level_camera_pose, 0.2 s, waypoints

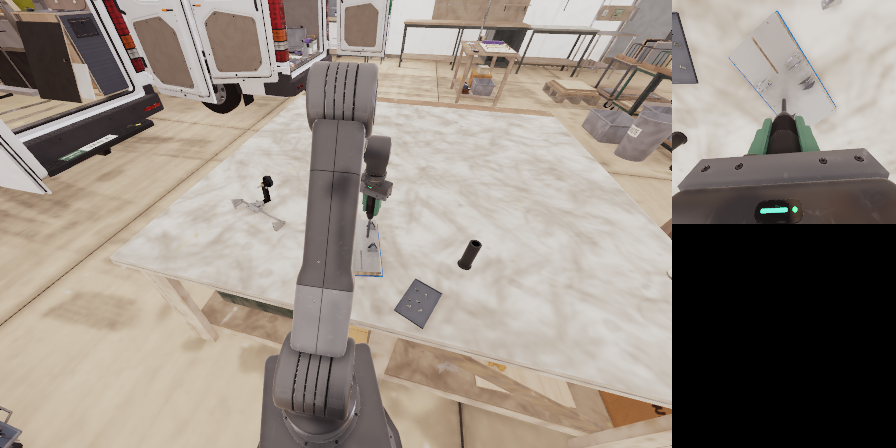R 121 568 681, -1 100 -1, -83 0 56, 32. Base. Camera 735, 0 68 73, 100 0 0
R530642420499600499417500556032 B500500500

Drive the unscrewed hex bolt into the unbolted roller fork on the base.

R530640420499600499418500557000
